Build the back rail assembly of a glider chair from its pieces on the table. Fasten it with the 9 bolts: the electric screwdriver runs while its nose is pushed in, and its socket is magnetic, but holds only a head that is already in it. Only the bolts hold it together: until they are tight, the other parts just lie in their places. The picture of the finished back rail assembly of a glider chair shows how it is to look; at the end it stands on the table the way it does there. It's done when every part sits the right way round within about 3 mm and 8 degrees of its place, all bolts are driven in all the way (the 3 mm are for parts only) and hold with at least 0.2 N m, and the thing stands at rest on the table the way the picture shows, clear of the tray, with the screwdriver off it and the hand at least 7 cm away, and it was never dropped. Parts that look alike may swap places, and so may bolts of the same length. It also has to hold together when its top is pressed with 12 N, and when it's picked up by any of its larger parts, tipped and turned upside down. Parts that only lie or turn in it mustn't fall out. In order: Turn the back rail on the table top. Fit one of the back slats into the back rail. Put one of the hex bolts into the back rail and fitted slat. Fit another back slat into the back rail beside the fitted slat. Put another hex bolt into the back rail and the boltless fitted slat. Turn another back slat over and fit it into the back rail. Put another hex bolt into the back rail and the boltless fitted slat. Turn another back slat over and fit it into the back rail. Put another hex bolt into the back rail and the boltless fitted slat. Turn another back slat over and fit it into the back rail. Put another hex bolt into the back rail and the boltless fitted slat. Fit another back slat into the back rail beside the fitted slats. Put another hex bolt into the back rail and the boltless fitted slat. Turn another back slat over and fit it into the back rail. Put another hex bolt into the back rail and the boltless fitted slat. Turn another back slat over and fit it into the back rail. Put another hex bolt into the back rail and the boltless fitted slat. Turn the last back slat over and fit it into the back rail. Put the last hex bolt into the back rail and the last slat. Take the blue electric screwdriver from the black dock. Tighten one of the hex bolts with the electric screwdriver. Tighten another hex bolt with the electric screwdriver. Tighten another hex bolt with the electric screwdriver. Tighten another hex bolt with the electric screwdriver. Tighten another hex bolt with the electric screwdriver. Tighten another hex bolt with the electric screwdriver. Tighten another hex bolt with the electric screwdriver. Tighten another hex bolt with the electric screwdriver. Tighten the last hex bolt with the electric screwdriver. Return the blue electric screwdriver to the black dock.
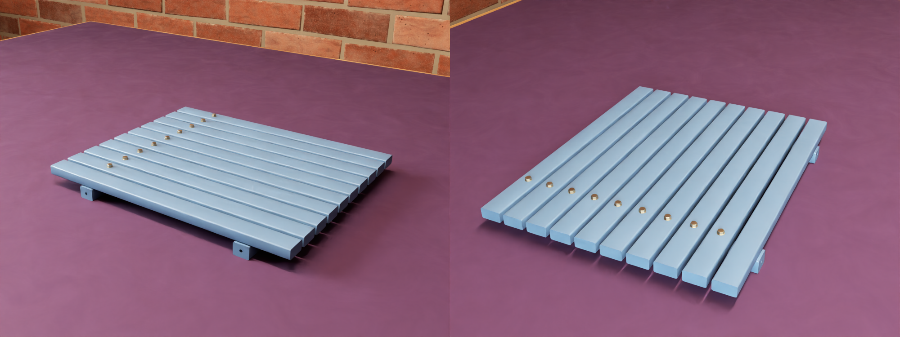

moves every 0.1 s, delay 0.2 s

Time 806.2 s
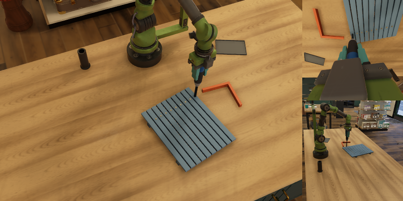C555 R544747456500600499416500446032e498658511

hold
hold
hold
hold
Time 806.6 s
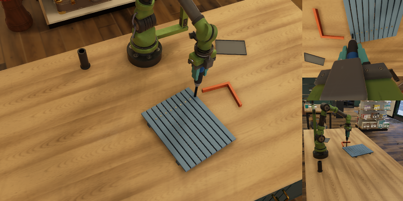C555 R544747456500600499416500446032e498658511

hold
hold
hold
R500504500
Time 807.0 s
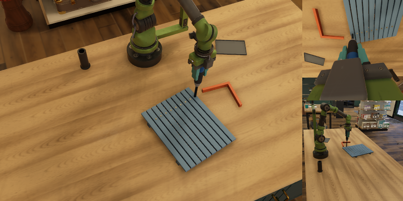C555 R544747456500600499416500446032e498659511

hold
hold
R500504500
hold
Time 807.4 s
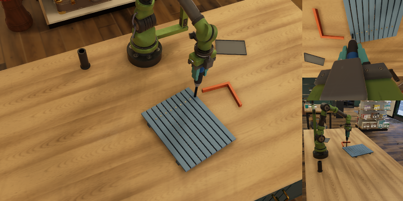C555 R544747456500600499416500446032e498659511

hold
R499504500
hold
R500504500
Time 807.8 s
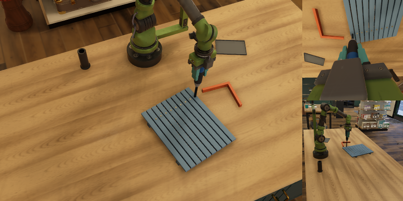C555 R543747456500600499416500446032e498659511

hold
hold
hold
R500504500
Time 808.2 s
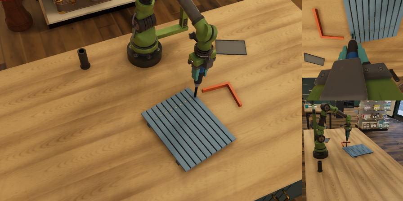C555 R543747456500600499416500446032e498659511

hold
hold
hold
hold
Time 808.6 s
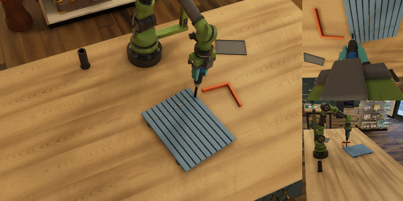C555 R543747456500600499416500446032e498659511

hold
hold
hold
hold
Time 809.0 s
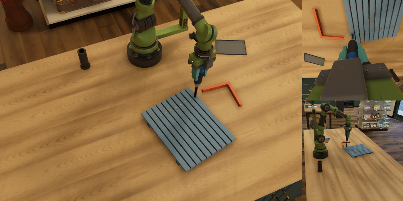C555 R543747456500600500416500446032e498659511

hold
hold
hold
hold
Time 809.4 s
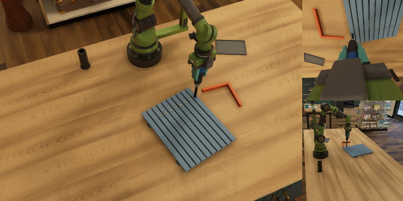C555 R543747456500600500416500446032e498659511

hold
hold
hold
hold
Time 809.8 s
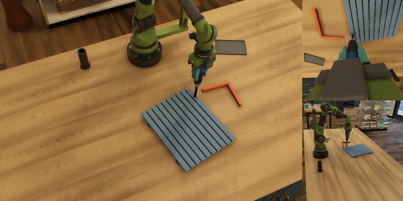C555 R543747456500600500416500446032e498659511

hold
hold
hold
hold
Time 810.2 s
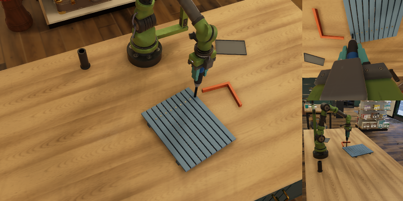C555 R543747456500600500416500446032e498659511

hold
hold
hold
hold
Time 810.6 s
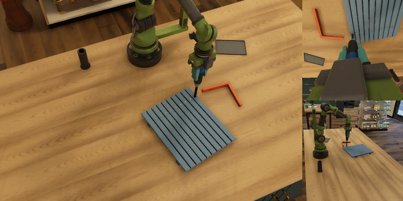C555 R544747456500600499416500446032e498659511

hold
hold
hold
hold
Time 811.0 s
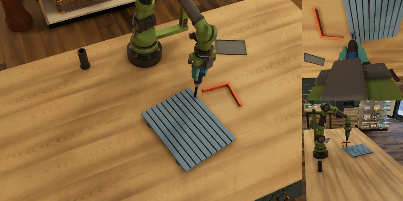C555 R543747456500600500416500446032e498659511

hold
hold
hold
hold
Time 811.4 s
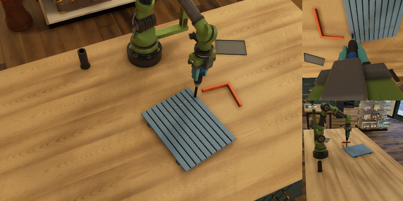C555 R543747456500600500416500446032e498659511

hold
hold
hold
hold
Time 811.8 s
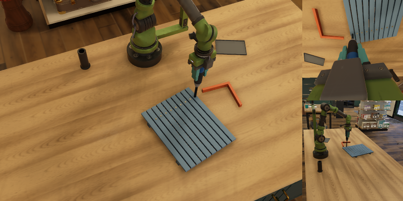C555 R543747456500600500416500446032e498659511

hold
hold
hold
hold
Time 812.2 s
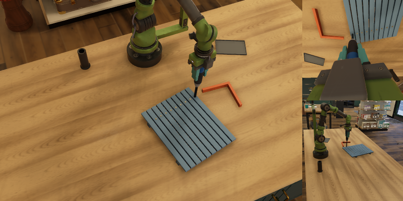C555 R543747456500600500416500446032e498659511

hold
hold
hold
hold
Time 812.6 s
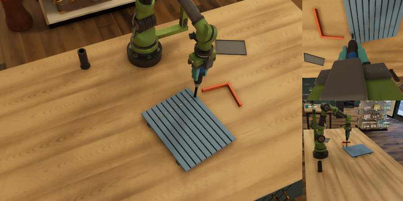C555 R543747456500600500416500446032e498659511

hold
hold
hold
hold
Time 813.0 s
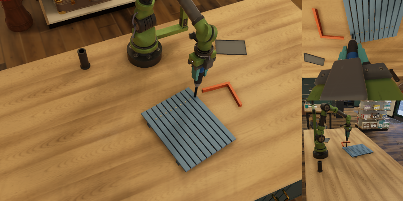C555 R543747456500600500416500446032e498659511

hold
hold
hold
hold
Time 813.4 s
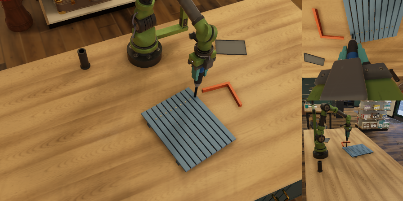C555 R543747456500600499416500446032e498659511

hold
hold
hold
hold
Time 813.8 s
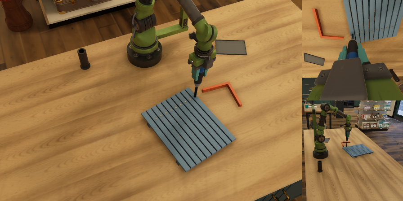C555 R543747456500600500416500446032e498659511

hold
hold
hold
hold
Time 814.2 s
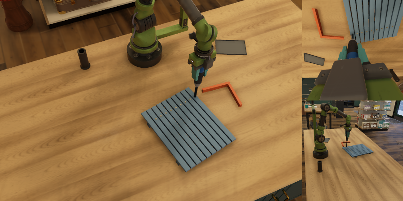C555 R543747456500600500416500446032e498659511

hold
hold
hold
hold
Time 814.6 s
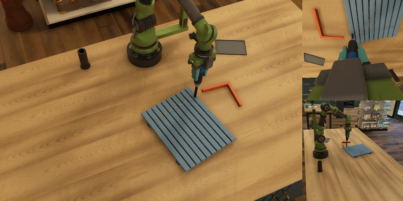C555 R543747456500600500416500446032e498659511

hold
hold
hold
hold
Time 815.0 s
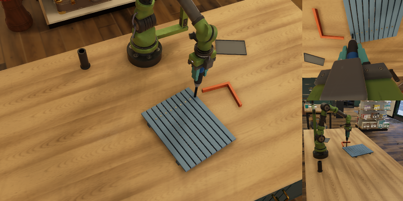C555 R543747456500600499416500446032e498659511

hold
hold
hold
hold
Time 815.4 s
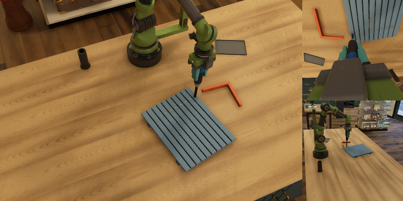C555 R543747456500600500416500446032e498659511

hold
hold
hold
hold
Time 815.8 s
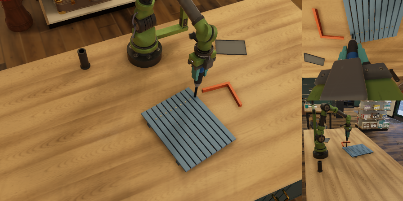C555 R543747456500600500416500446032e498659511

hold
hold
hold
hold
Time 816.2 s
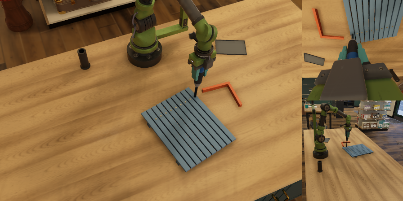C555 R543747456500600499416500446032e498659511

hold
hold
hold
hold
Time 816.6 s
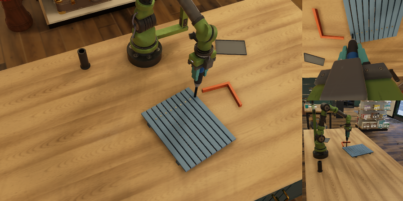C555 R543747456500600500416500446032e498659511

hold
hold
hold
hold
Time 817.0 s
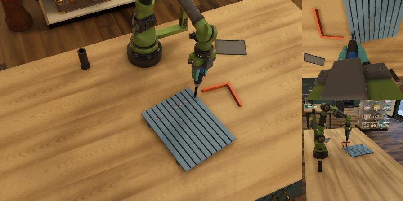C555 R543747456500600500416500446032e498659511

hold
hold
hold
hold
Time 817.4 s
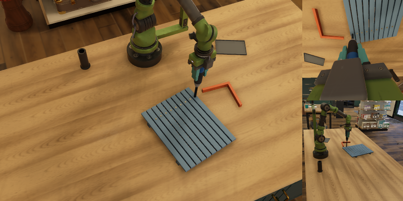C555 R543747456500600499416500446032e498659511

hold
hold
R500502500
R500500500
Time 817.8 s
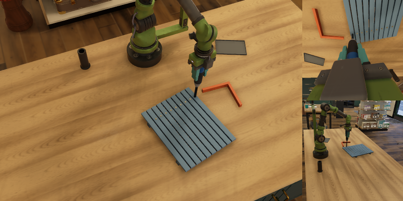C555 R544747456500600499416500446032e498659511

R499496501
R499492501
R498486501500501500500
R496480502500502500500
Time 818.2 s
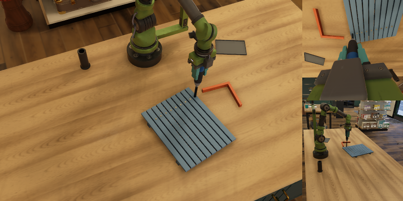C555 R543746456500600499416500446032e497658512

R488479504500504500500
R479480507500508500500
R468483512500512500500
R460486515500515500500
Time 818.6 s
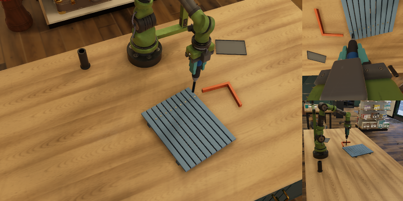C555 R538737458500600499412500452032e493657518

R457489517500516500500
R455492519501517501500e483503537
R455494520501518501500
R455495518500518500500
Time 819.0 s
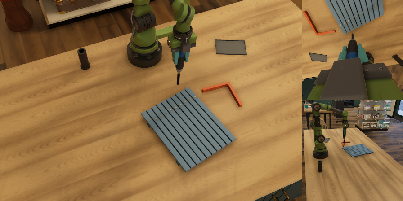C555 R519732465500600499403500474032e484658533

R454495518500517500500
R453495518501517501500
R453494519501518501500
R453492520500518500500
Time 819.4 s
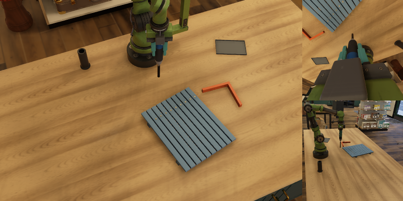C555 R499730474500600499400500501032e479661549

R452491520500518500500
R452491520501517501500
R453490520501517501500
R453489519500518501500
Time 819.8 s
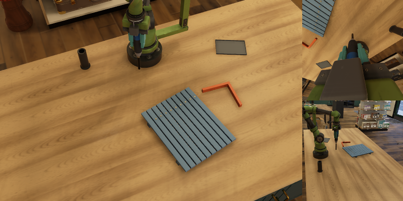C555 R478727483500600499404500528032e480667561

R452491518500518501500
R452492517500517500500
R453492518501517500500
R453491519501518501500
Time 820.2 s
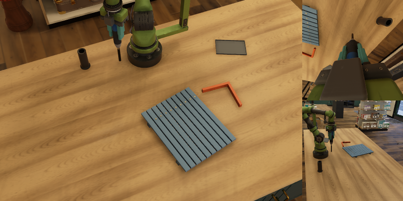C555 R457723491500600499415501553032e484668565

R452491520500518501500
R452492520500517501500
R453493519501517501500
R455494517501516501500
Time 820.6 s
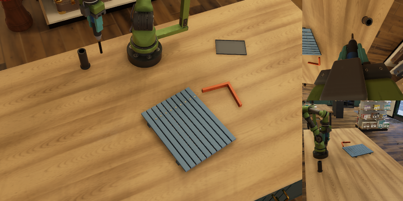C555 R436720500500600499432501573032e486666560

R462500513500514501500
R471508509500511501500
R481516506501506501500e493497490
R490523503500503501500
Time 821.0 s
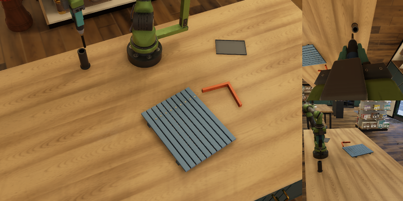C555 R420721506500600499449501586032e484662551

R496527501
R499528500
R500527500
R499527500
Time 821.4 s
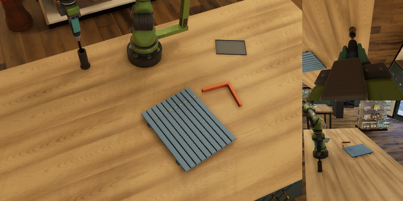C555 R417733507499600499452500588032e482661549

R499526500
R500523500
R500519500
R500515500
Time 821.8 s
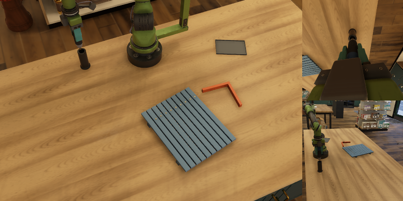C555 R417745507499600499452500588032e480660546

R500511500
R500507500
R500504500
R499502500
